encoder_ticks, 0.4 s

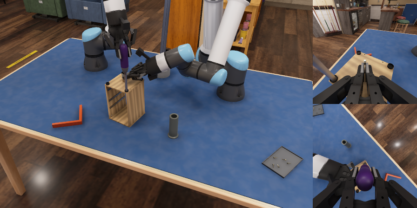R joints 31 6 87 112 84 -17, 501 28 376, 23 26 -94, 75 -66 0, 31. L joints 14 10 139 200 41 148, 432 3 225, 31 -86 -41, -94 -34 0, 2. Camera 1363 506 845, -75 -30 -59, -37 93 0
2397,2112,3038,3321,2999,1859,31,2206,2159,3630,4318,2515,3732,2

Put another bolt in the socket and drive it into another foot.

2397,2113,3047,3331,2999,1860,22,2209,2162,3630,4311,2522,3729,1
